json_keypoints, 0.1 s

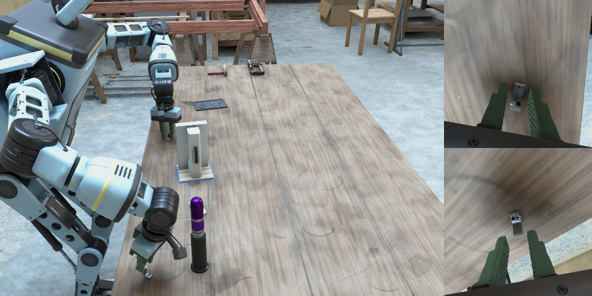R 364 -559 46, -30 17 -94, -49 -87 0, 25. L 370 174 20, 1 0 -100, -94 33 -1, 26. Base. Camera 533 -1383 831, 3 87 -49, 100 -4 -1
{"right": {"points": [399.9, -579.2, 158.5, 374.7, -538.8, 46.1, 352.7, -578.4, 45.9]}, "left": {"points": [369.7, 174.1, 140.2, 348.7, 181.4, 20.1, 392.2, 166.1, 20.4]}, "base": [0.0, 0.0, 0.000]}

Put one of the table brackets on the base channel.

{"right": {"points": [399.7, -579.1, 158.8, 374.6, -538.7, 46.3, 352.6, -578.3, 46.1]}, "left": {"points": [369.5, 174.1, 134.2, 348.7, 181.4, 14.0, 392.1, 166.1, 14.4]}, "base": [0.0, -0.1, 0.000]}
